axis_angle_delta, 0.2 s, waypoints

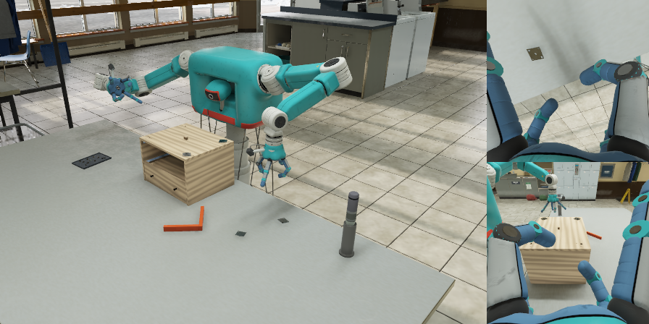R 445 -216 1096, 0 100 0, 71 0 -71, 40, tips 0 -27 111, 90 0 114, 0 27 111, -96 0 109. L 334 523 908, 0 0 -100, 34 -94 0, 39, tips 0 26 111, 96 0 108, 0 -26 112, -93 0 111. Base. Camera 1349 1373 1588, -64 -63 -43, -70 71 0

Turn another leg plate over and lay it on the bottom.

right position: 0.0 0.0 0.0; gripper: 4.0; thumb: 0.0 0.0 0.0; index: 0.4 0.0 -0.4; middle: 0.0 0.0 0.0; ring: 0.0 0.0 0.0
left position: 0.2 3.6 -3.0; rotation: 0.03 -0.02 1.00 11.4; gripper: 3.9; thumb: 0.0 0.0 0.0; index: 0.0 0.0 0.0; middle: 0.0 -0.1 0.0; ring: -0.3 0.0 -0.3
base: 0.0 0.0 0.0
